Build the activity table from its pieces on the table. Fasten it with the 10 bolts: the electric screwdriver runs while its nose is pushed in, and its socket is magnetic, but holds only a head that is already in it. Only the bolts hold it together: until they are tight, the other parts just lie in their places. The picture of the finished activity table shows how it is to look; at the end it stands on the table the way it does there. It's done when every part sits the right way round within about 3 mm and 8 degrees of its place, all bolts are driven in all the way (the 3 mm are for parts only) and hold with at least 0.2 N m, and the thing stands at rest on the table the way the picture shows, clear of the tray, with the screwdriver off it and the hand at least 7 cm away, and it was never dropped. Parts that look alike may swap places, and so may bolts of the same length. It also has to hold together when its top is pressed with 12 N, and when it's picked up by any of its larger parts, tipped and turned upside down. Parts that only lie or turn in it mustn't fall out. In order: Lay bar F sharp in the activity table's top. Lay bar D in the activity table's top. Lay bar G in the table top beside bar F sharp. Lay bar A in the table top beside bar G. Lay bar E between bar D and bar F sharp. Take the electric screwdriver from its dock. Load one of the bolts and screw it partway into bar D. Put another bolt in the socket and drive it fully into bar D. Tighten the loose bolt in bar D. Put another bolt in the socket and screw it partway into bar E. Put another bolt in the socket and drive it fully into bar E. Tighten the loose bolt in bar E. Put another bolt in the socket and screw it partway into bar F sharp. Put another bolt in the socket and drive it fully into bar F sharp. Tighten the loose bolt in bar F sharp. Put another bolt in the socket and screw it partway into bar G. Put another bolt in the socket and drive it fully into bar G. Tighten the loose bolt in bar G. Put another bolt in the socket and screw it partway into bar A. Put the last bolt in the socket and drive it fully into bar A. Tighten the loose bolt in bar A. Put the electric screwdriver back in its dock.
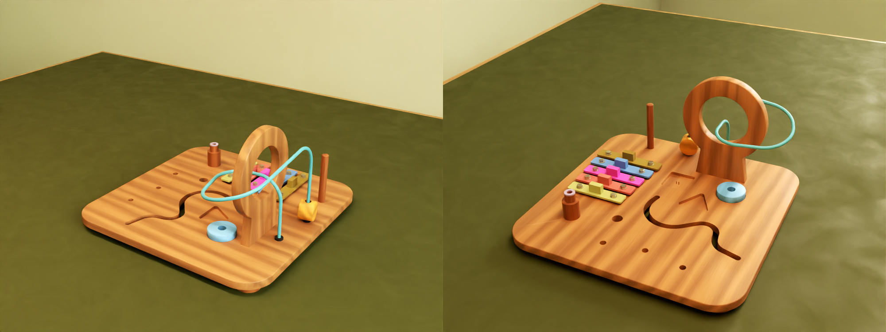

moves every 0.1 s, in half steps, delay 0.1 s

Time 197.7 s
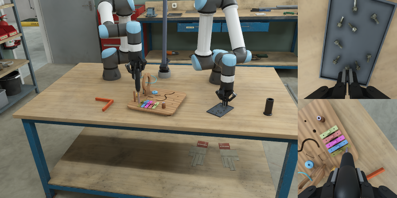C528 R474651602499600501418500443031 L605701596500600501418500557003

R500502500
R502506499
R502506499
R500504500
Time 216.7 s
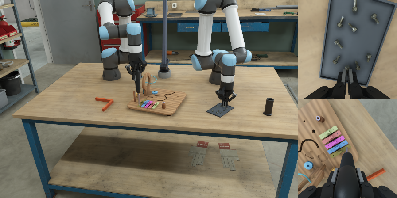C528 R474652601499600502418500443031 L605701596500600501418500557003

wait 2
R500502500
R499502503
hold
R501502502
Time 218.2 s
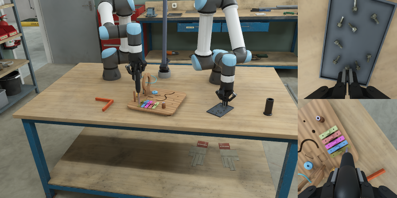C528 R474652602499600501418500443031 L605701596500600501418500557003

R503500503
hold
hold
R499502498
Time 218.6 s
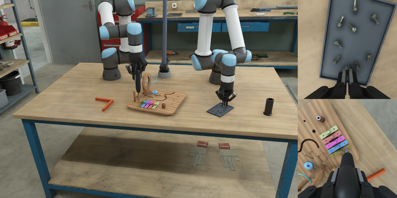C528 R474652602499600501418499443031 L605701596500600501418500557003

R497502499
R497502497
hold
hold
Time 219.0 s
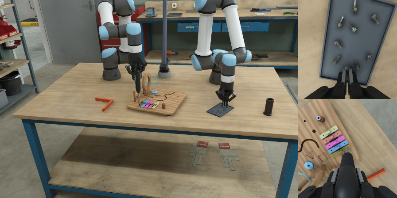C528 R474652602499600502418501443031 L605701596500600501418500557003

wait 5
R501498502
R501496502
hold
R502494499
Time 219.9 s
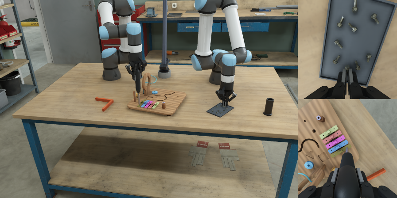C528 R474652602499600501418500443031 L605701596500600501418500557003

R502492499
R500490500
R500490500
R500492500
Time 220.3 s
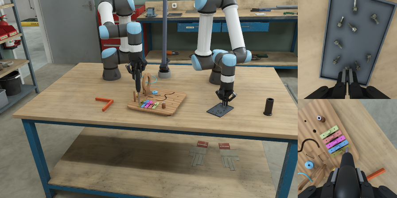C528 R474651602499600502418500443031 L605701596500600501418500557003

hold
hold
hold
hold
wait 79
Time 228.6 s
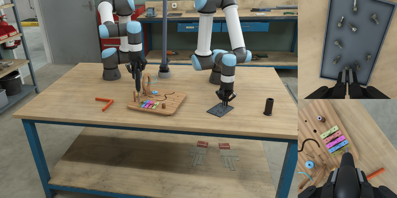C528 R474651602499600501418500443031 L605701596500600501418500557003

hold
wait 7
R498498501497500499500
R494498502495500498500
hold
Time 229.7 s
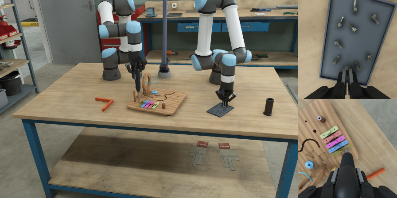C528 R474651602500600500418500443031 L605701596500600501418500557003

hold
hold
hold
hold
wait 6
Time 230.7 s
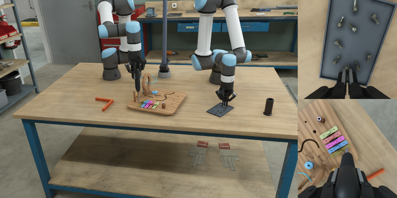C528 R473651602500600499418500443031 L605701596500600501418500557003

hold
hold
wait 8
R500502500
R502506499
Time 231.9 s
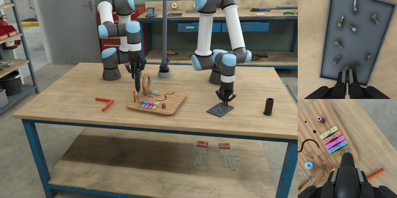C528 R473651602500600499418500443031 L605701596500600501418500557003

R502506499
R502504499
R500504500
hold
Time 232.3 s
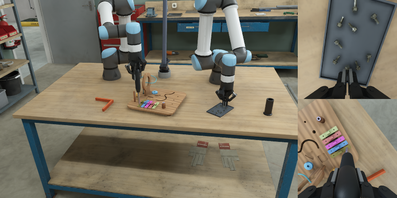C528 R474652602500600499418500443031 L605701596500600501418500557003

R500502500
hold
R500500500
hold
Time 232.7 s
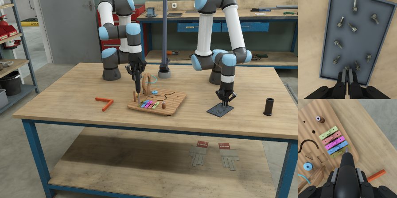C528 R474653602500600499418500443031 L605701596500600501418500557003

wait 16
R501502502
R501504502
hold
R500502500
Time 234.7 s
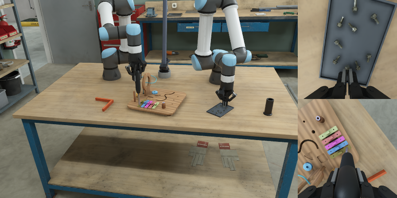C528 R474654602500600499418499443031 L605701596500600501418500557003

hold
R500502500
R500504500
hold
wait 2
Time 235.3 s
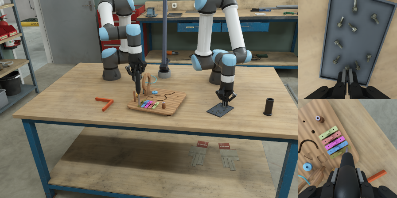C528 R474654602500600499418500443031 L605701596500600501418500557003

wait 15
L500496500
R500506500 L500486500
R500508500 L498474501501502502500
R500508500 L491464503503508508500
R500510500 L481462505505516515500
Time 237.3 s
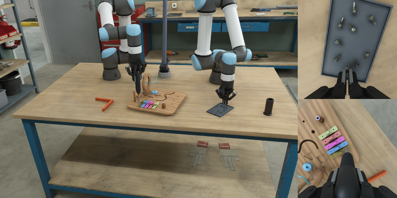C528 R474655602500600499418500443031 L604698596500600501418499557003

L465474508510528528500
L454484513512538538500
L447490517510544545500
R500508500 L442488517505544549500
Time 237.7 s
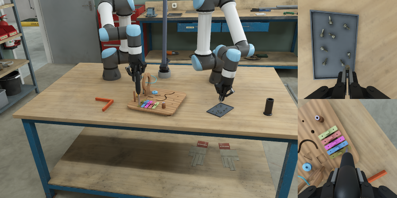C528 R474655602500600500418500443031 L598692598482598508432482572003

L442490517502544552500
L442490515499542556500
L442488515497540556500
L442488515493538556500
